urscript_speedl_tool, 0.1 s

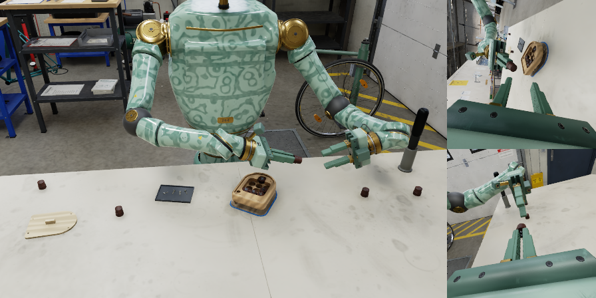R 199 603 914, 95 30 11, 11 0 -99, 7. L 315 609 920, -94 33 -11, 33 94 3, 38. Camera 756, 0 53 85, 100 0 0

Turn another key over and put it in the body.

speedl(in_tool([-0.075, -0.019, -0.064, -0.08, -1.22, 0.02]), a=5) # right
rq_move(245) # right
speedl(in_tool([-0.004, 0.129, -0.091, -1.29, 0.03, -0.03]), a=5) # left
rq_move(166) # left
